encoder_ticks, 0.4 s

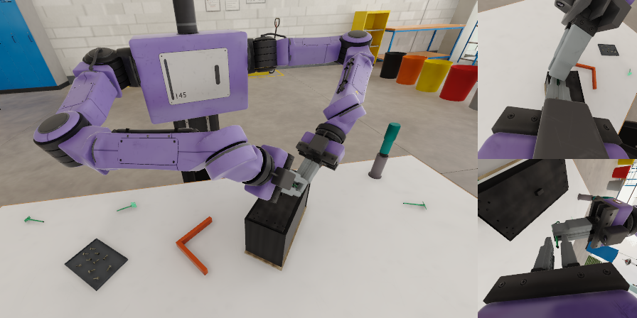R joints 73 17 104 77 -53 -70 42, 522 122 1016, -12 74 -66, -39 57 72, 18. L joints 102 69 62 117 -53 -31 -29, 505 143 997, 33 -72 -61, -88 -46 7, 4. Torso joints 793. Base. Camera 824 -102 1334, -79 25 -56, 33 94 -4
2884,2237,3227,2928,1443,1253,2530,18,3212,2835,2754,3380,1449,1697,1721,4,793,0,0,2048

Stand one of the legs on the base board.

2883,2237,3226,2928,1442,1255,2529,0,3212,2835,2754,3380,1448,1697,1721,0,793,0,0,2048
